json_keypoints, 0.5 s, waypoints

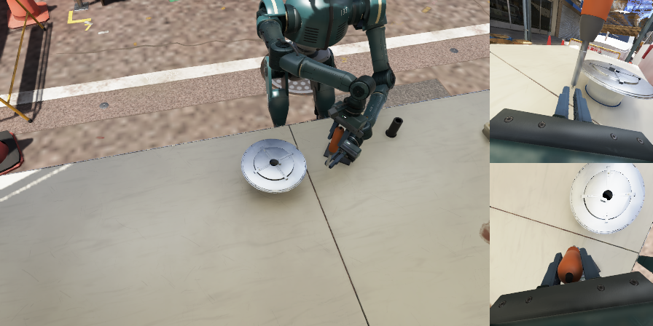R 619 -133 1022, 13 -22 -97, -87 -50 0, 32. L 608 -114 850, 49 -85 -16, -87 -50 0, 10. Base. Camera 1240 -597 1914, -55 13 -83, 22 97 0
{"right": {"points": [603.0, -106.3, 1137.5, 641.1, -120.1, 1021.6, 595.9, -146.1, 1021.6]}, "left": {"points": [548.7, -11.0, 869.5, 595.2, -120.9, 850.3, 620.8, -106.1, 850.2]}, "base": [0.0, 0.0, 0.000]}

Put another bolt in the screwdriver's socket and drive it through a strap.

{"right": {"points": [601.4, -106.3, 1138.5, 626.6, -127.7, 1022.6, 609.1, -137.9, 1022.5]}, "left": {"points": [541.2, -0.4, 861.0, 587.5, -110.5, 842.0, 613.3, -95.6, 841.9]}, "base": [0.0, 0.3, 0.000]}
